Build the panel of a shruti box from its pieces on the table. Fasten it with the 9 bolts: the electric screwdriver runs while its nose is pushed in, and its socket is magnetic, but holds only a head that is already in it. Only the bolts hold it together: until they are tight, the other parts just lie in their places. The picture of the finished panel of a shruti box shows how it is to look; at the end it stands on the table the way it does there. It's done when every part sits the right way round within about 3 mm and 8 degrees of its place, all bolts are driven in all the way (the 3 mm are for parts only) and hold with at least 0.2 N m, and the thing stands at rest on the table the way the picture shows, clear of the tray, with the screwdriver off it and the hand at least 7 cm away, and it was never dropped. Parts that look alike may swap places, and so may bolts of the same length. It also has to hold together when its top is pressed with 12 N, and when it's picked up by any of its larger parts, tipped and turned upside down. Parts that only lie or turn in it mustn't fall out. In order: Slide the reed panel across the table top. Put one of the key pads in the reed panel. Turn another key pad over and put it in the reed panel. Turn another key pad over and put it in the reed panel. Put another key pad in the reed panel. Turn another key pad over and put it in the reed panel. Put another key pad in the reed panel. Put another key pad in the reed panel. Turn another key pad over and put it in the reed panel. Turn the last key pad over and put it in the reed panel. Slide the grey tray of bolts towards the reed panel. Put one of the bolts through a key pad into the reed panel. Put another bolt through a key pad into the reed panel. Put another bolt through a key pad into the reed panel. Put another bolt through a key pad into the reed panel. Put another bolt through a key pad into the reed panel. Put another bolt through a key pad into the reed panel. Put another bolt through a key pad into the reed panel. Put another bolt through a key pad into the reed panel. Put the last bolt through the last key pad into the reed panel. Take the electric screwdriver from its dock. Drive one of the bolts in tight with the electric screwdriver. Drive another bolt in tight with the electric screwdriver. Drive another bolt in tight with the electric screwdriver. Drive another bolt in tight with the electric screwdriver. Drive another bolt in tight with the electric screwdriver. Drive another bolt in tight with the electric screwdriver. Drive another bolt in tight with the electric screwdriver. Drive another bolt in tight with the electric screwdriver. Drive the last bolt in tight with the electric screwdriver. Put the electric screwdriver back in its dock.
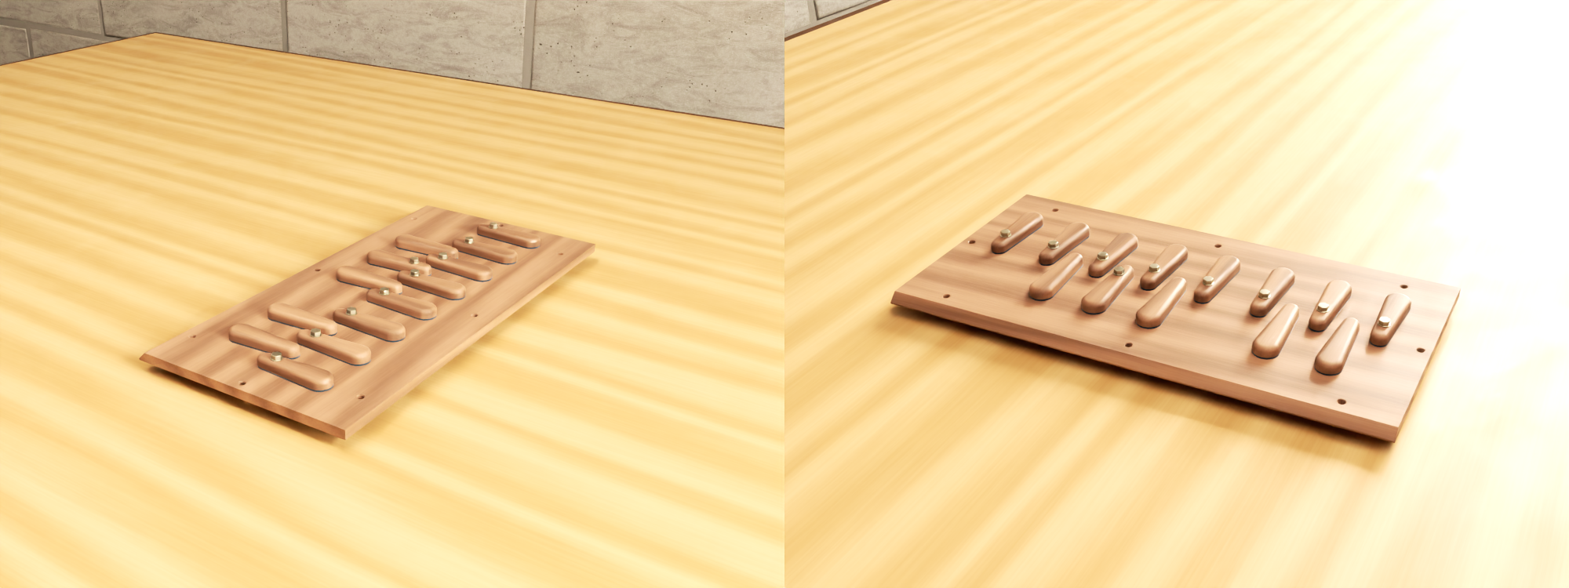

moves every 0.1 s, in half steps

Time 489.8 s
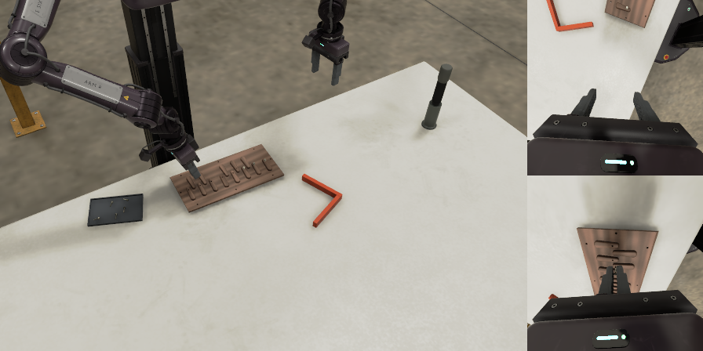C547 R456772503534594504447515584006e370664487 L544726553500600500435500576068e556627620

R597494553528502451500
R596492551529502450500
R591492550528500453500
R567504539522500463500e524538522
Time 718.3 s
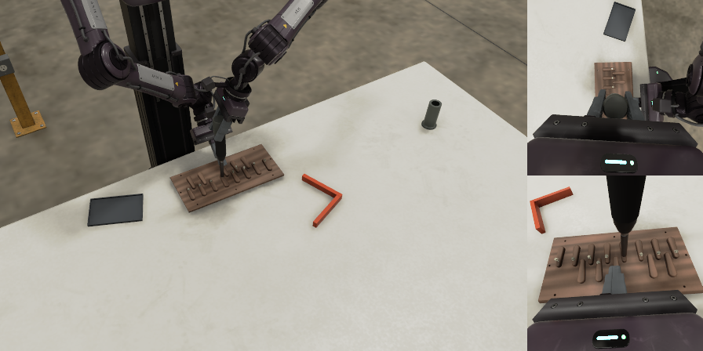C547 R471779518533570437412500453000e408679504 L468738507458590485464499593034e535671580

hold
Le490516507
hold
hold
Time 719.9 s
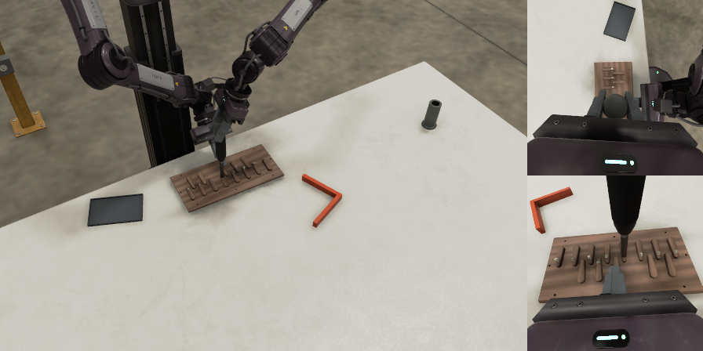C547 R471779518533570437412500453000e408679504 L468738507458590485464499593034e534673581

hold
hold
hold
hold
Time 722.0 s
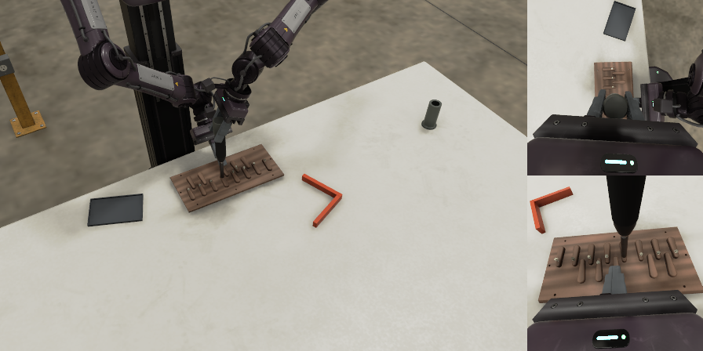C547 R471779518534570437412500453000e408680504 L468739507458590485464499593034e532676582

L501502502
L501492502e509488496
L499482503e515476490
L501474502e519470489
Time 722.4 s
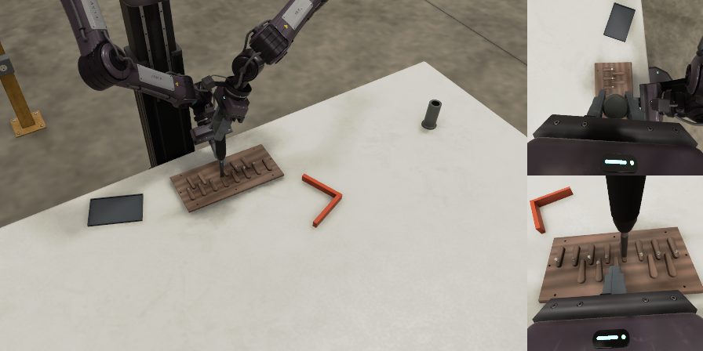C547 R471779518533570437412500453000e408680503 L468736507458590484464500593034e534673581

L516474510e526466499
L532488520
L535498523
L527500518
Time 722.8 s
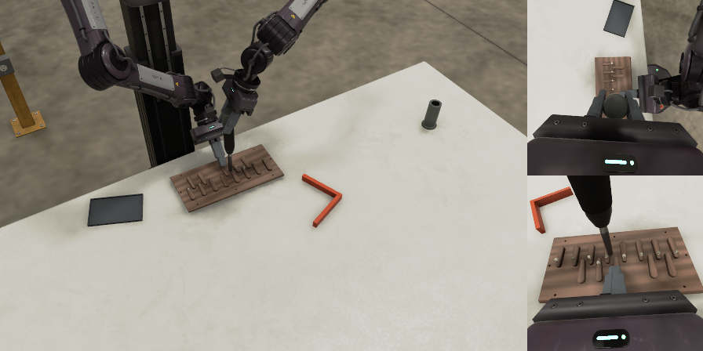C547 R471779518533570437412500453000e408680503 L475734511459590484464500593034e539669585

L513498509
hold
R495510498
hold
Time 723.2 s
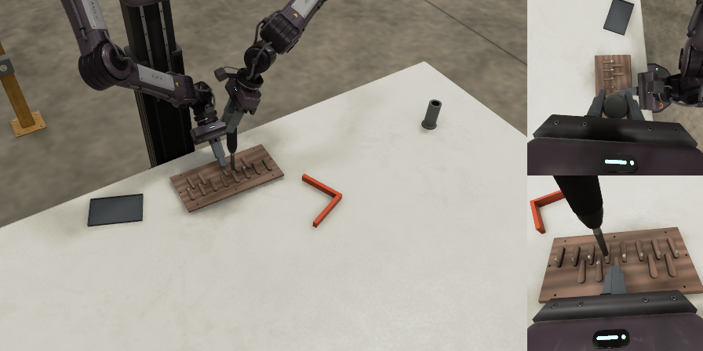C547 R471779518534570437412500453000e408680503 L476734511459590484464500593034e540668586

R496508500
hold
hold
hold
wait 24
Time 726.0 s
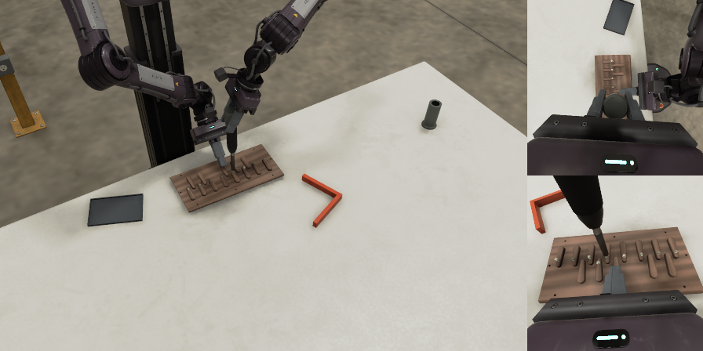C547 R471779518533570437412500453000e408680503 L476734511459590484464500593034e540668586

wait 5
L498500501
hold
L501500502
L500502500
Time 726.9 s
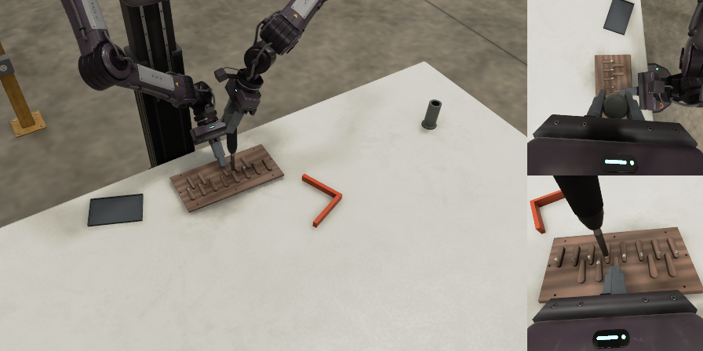C547 R471779518533570437412500453000e408680503 L476735511459590484464500593034e540668586

hold
hold
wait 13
L499498503
hold
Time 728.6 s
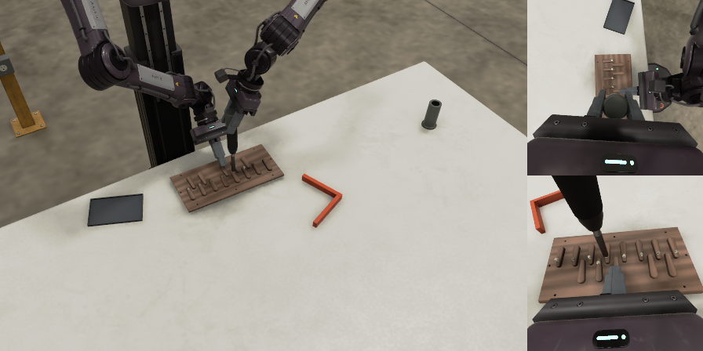C547 R471779518533570437412500453000e408680503 L476735512459590484464500593034e540668586

L498500501
hold
hold
hold
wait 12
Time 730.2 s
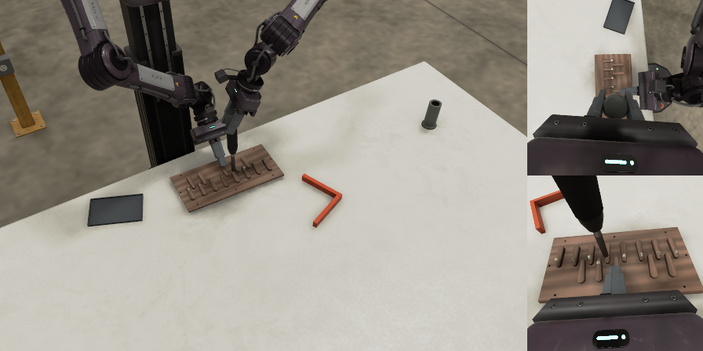C547 R471779518533570437412500453000e408680503 L476736511459590484464500593034e540669586

hold
L497500499
L497506499
L498510501
L498512501
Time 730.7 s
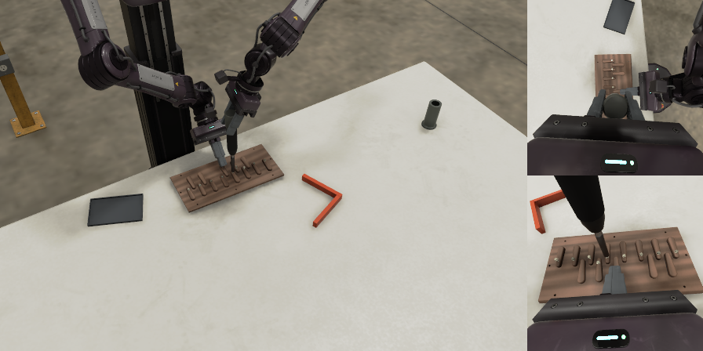C547 R471779518533570437412500453000e408679503 L476736511458590484464500593034e540669586

L498510501
R497510499
L500508500
hold
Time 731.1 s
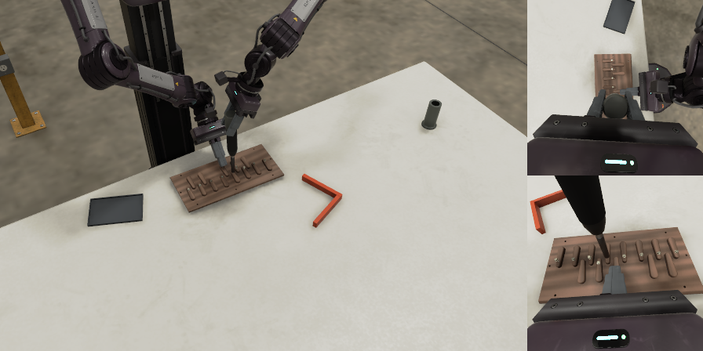C547 R471779518533570437412500453000e408680504 L476737511458590485464499593034e539669586

R496508500
L498508501
hold
L498508501
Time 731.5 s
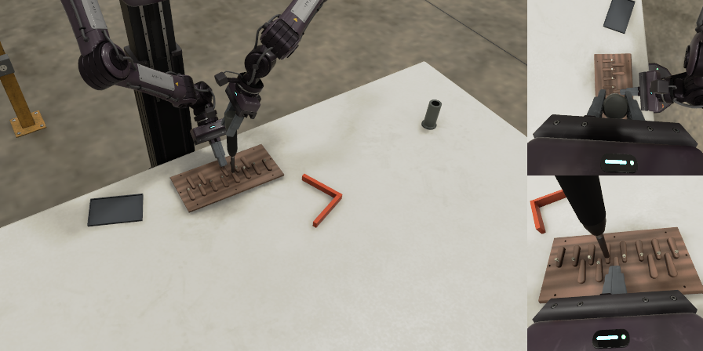C547 R471779518533570437412500453000e408680504 L476737511458590485464499593034e539669586

hold
L499508503
hold
hold
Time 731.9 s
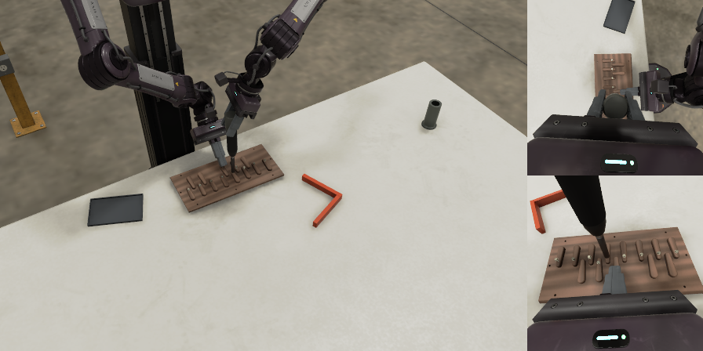C547 R471779518533570437412500453000e408680503 L476737511458590485464500593034e539669586

hold
hold
hold
Le489516505
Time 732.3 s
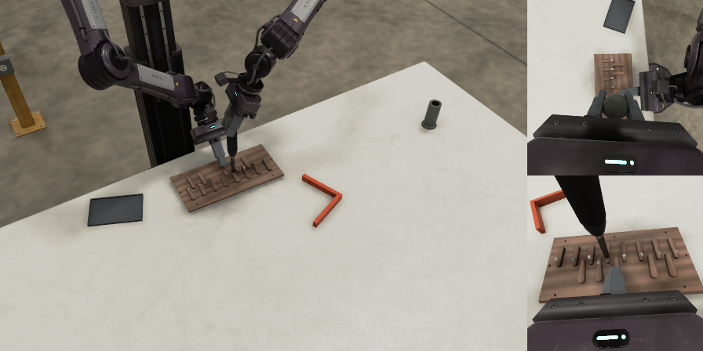C547 R471779518533570437412500453000e408680503 L476737511458590485464500593034e539669586

hold
L498508501
hold
L498508501
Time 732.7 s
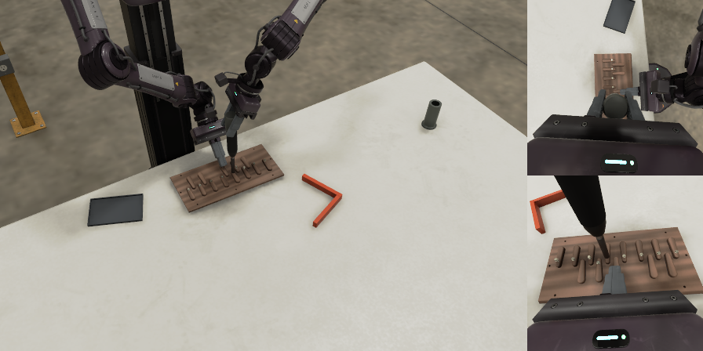C547 R471779518533570437412500453000e408679504 L476738511458590485464499593034e538671587

hold
hold
L499508503
hold
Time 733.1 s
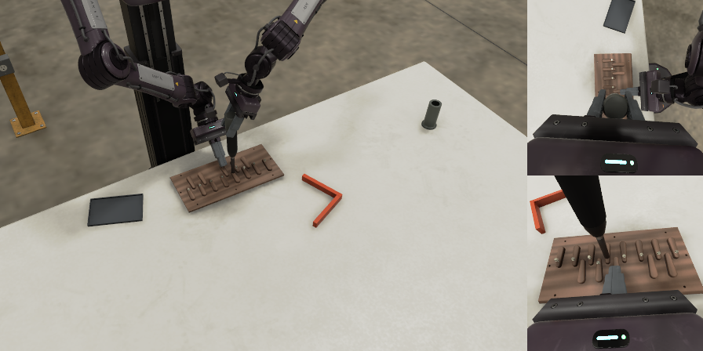C547 R471779518533570437412500453000e408679504 L476738511458590485464499593034e538671587

L498508501
L498508501
hold
hold
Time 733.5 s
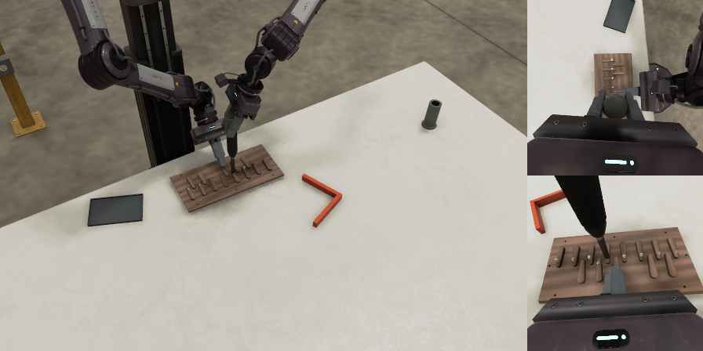C547 R471779518533570437412500453000e408679504 L476738511458590485464499593034e538671587

L499508503
hold
L498508501
hold
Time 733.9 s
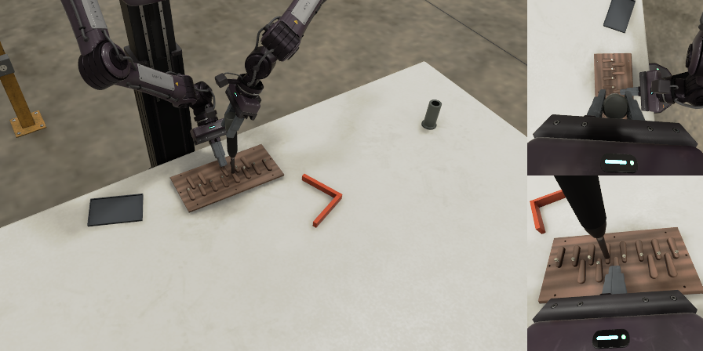C547 R471779518533570437412500453000e408679504 L476738511458590485464499593034e538671587

L498508501
hold
hold
hold
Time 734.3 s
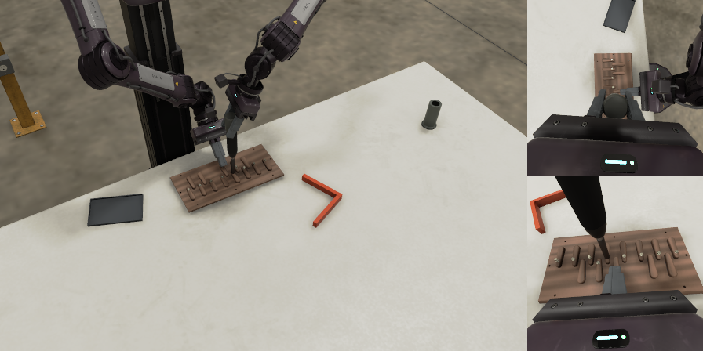C547 R471779518533570437412500453000e408679504 L476738511458590485464499593034e538671587

L499508503
hold
hold
hold
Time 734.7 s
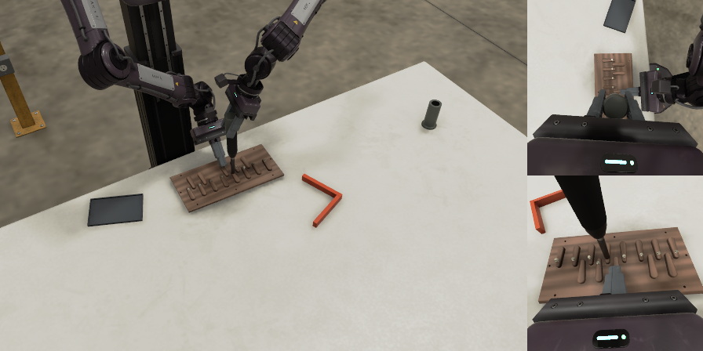C547 R471779518533570437412500453000e408679504 L476739511458590484464500593034e538671587

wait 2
R496510500
hold
R496508500
hold
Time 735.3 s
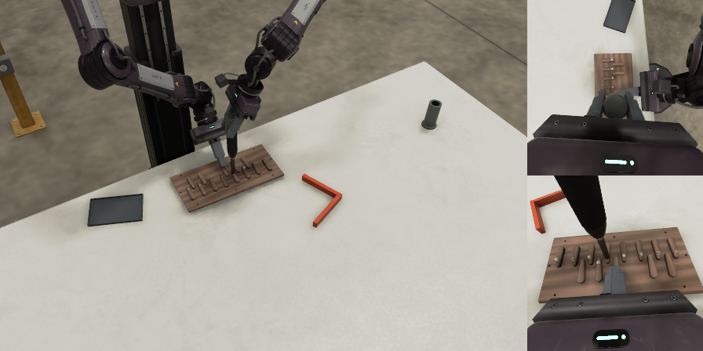C547 R471779518534570437412500453000e408679504 L476739511458589484464500593034e538671587

Le486524507
hold
L499504503
L501492502e505490497
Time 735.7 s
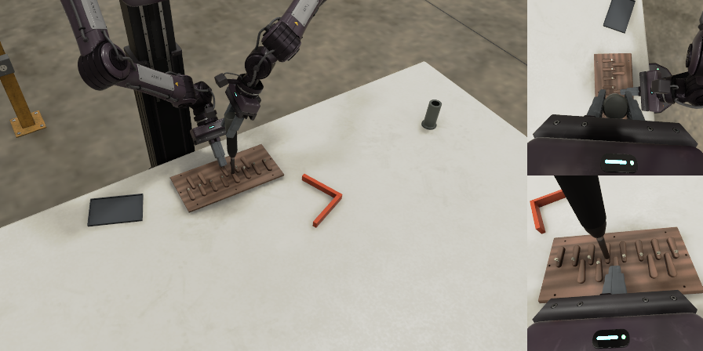C547 R471779518534570437412500453000e408680503 L476738511458590485464500593034e536674588

L502482504e513480496
L503474507e521472497
R496510500 L505470515e523468502
L510486526e523474516
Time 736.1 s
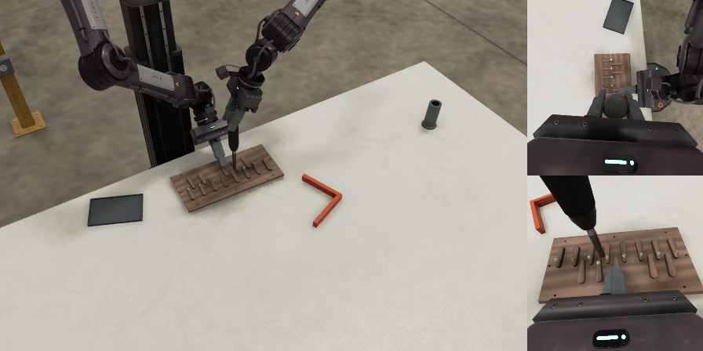C547 R471779518533570437412500453000e408680503 L477734513459590484464500593034e540669588

R496508500 L510498526
L505500515
hold
hold
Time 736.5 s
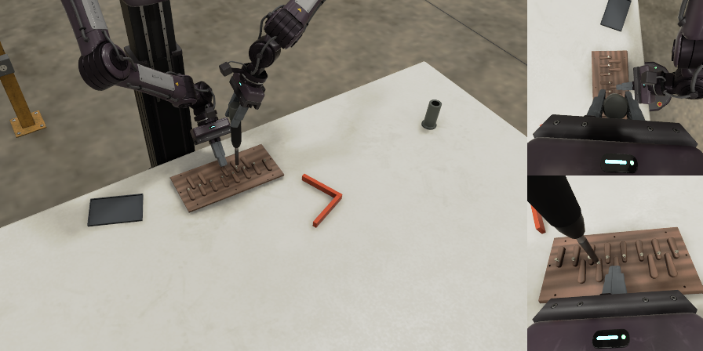C547 R471779518533570437412500453000e408680503 L479734516458590484464500593034e543667591

hold
hold
hold
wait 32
L497500499
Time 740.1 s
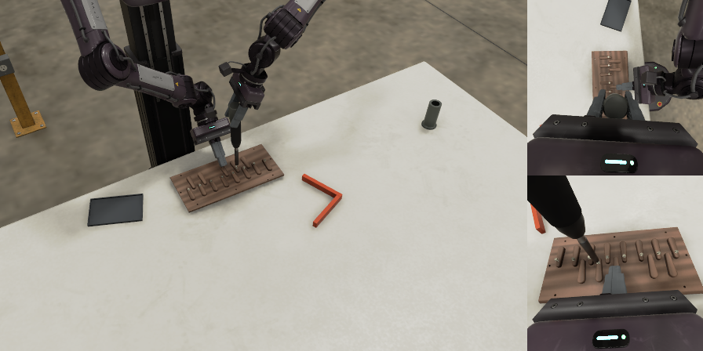C547 R471779518534570437412500453000e408680503 L479734516459590484464500593034e543667591

L497504499
L498504501
L498502501
hold
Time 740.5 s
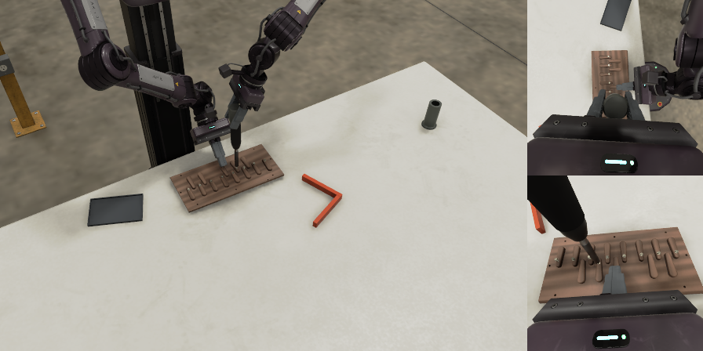C547 R471779518534570437412500453000e408680503 L478735516459590484464500593034e542668591

hold
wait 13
L498498501
L498500501
hold
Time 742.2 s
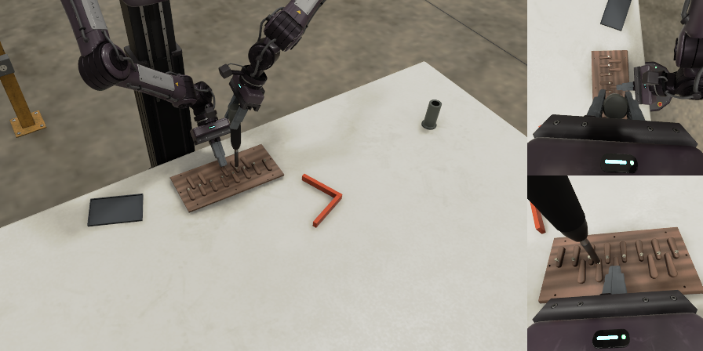C547 R471779518534570437412500453000e408680503 L478735516459590484464500593034e542668591

L498500501
hold
L500498500
hold
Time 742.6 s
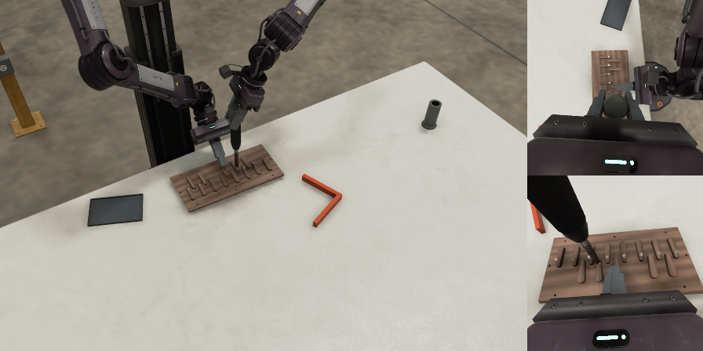C547 R471779518534570437412500453000e408680503 L478736516458590484464500593034e542668591

L501498497
hold
L498500501499500498500
hold
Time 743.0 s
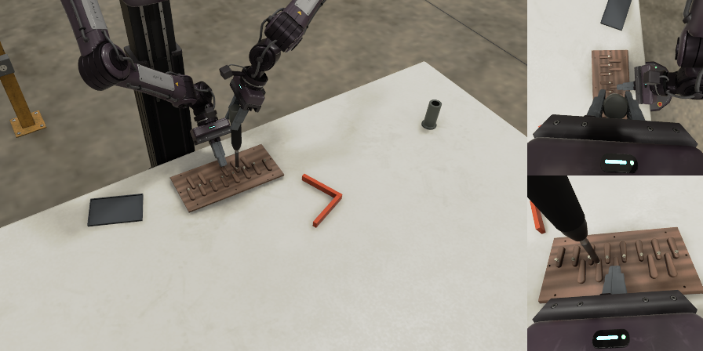C547 R471779518534570437412500453000e408680503 L479736516459590485464500593034e542668591

hold
hold
hold
hold
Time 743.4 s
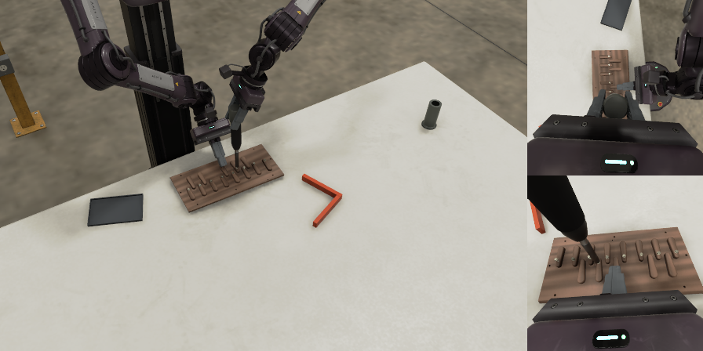C547 R471779518534570437412500453000e408680503 L479736516459590484464500593034e542668591

hold
hold
hold
hold
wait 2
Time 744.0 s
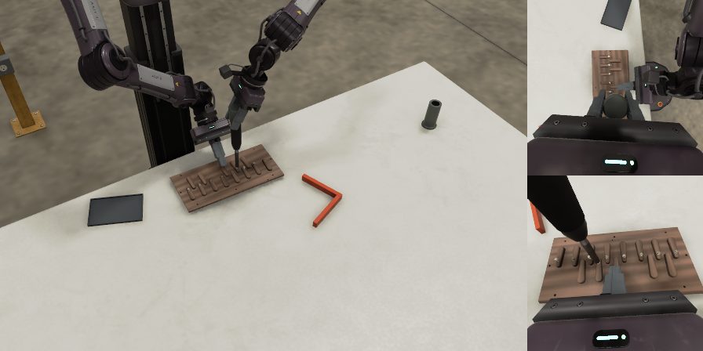C547 R471779518534570437412500453000e408680503 L479736516459590484464500593034e542668591

hold
hold
L497504499
L497506499
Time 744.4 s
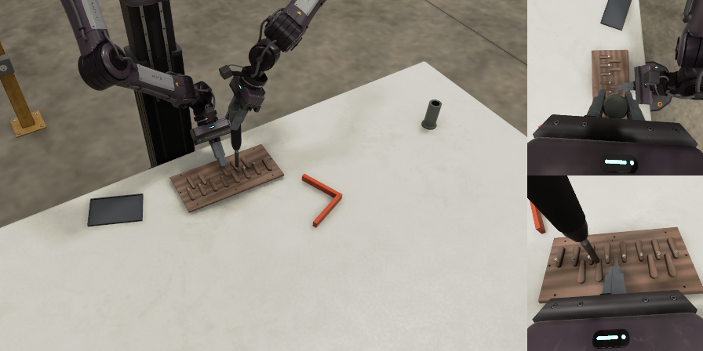C547 R471779518534570437412500453000e408680503 L478736516458590484464500593034e542668591

hold
L500506500
hold
hold
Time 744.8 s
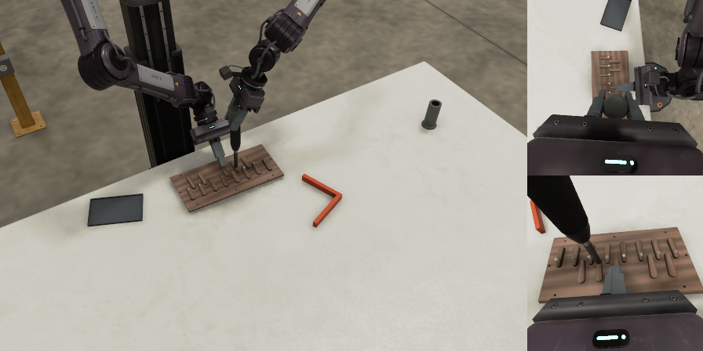C547 R471779518534570437412500453000e408680503 L478736516458589484464499593034e542668591

L503506501
L503508501
hold
hold
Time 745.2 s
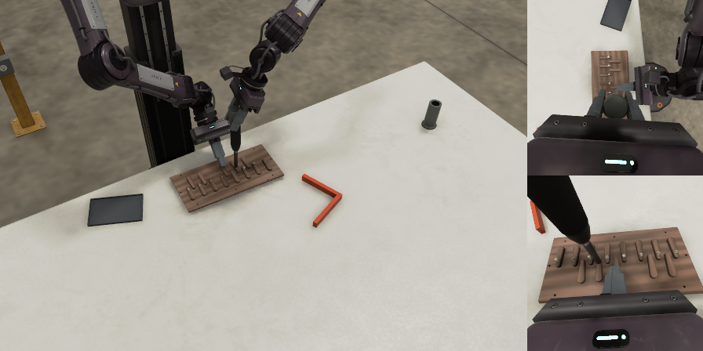C547 R471779518534570437412500453000e408680503 L478736516457589484464499593034e542668591

L500506500
L500508500
hold
hold
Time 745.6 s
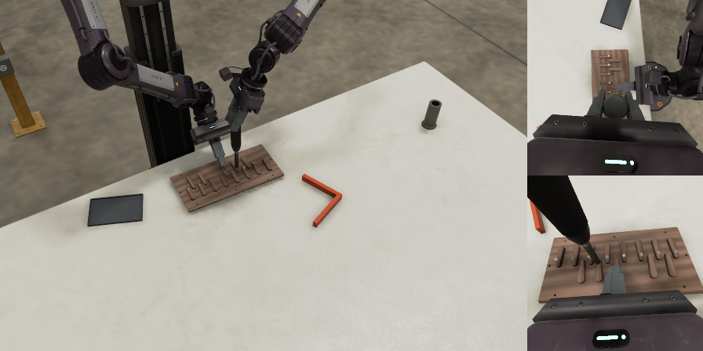C547 R471779518533570437412500453000e408680503 L478737516458590485464499593034e542668591

hold
hold
hold
Le488518508
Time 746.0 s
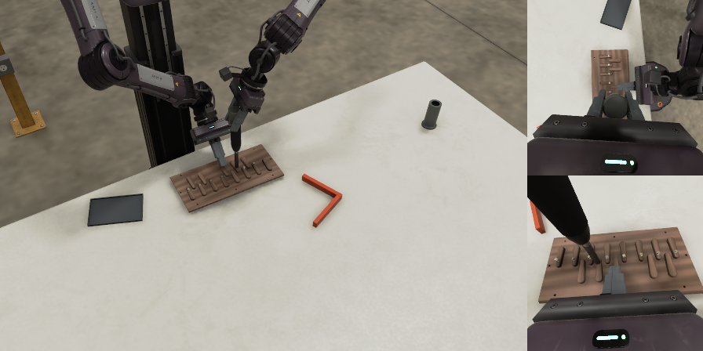C547 R471779518533570437412500453000e408680503 L478737516458590485464499593034e542668591

hold
hold
L500506500
hold
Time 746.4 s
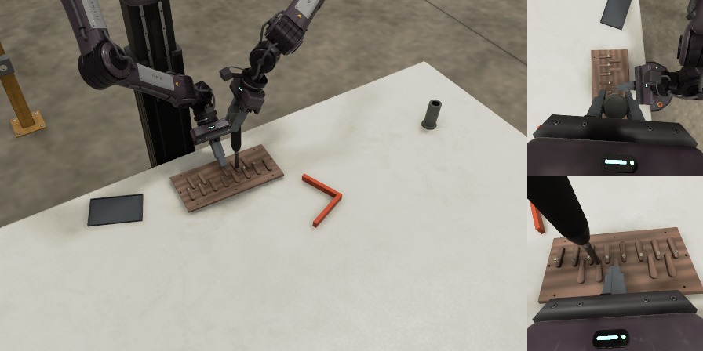C547 R471779518533570437412500453000e408679504 L478737516458590485464499593034e540670592

L500506500
L500506500
L500508500
hold
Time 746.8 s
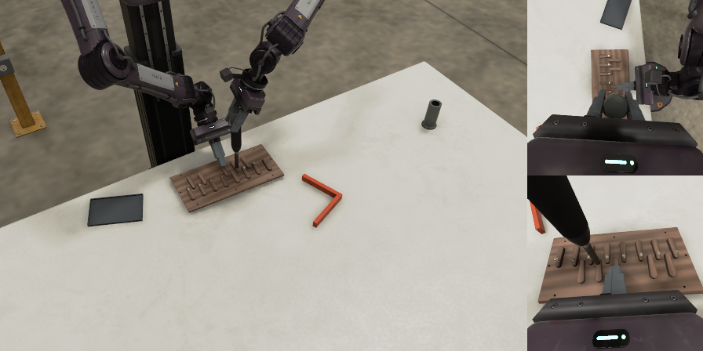C547 R471779518533570437412500453000e408679504 L479738516458589485464499593034e540670592

hold
hold
L498506501
hold
